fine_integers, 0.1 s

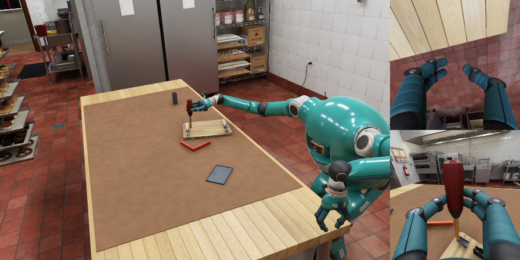R 600 -608 952, 95 32 2, 32 -95 0, 24, tips 0 -21 145, 12 21 146, -12 20 147. L 411 399 832, 0 0 -100, -96 27 0, 29, tips 0 24 145, 12 -22 146, -12 -23 146. Base. Camera 1092 1041 1669, -26 -85 -45, -94 33 -7
60033,-60757,95202,-20244,-3373,-20620,2418,0,-2079,14539,1151,2054,14571,-1151,2044,14654,41085,39851,83158,-18933,25046,-40,2927,0,2386,14546,1152,-2230,14636,-1151,-2271,14641,0,0,0

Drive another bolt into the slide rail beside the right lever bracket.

59984,-65673,95302,-20982,-2098,-21370,962,0,168,13613,1152,223,13837,-1151,133,13964,41057,39868,83127,-18938,25046,-39,2928,0,2377,14549,1152,-2323,14630,-1151,-2281,14636,1,1,0
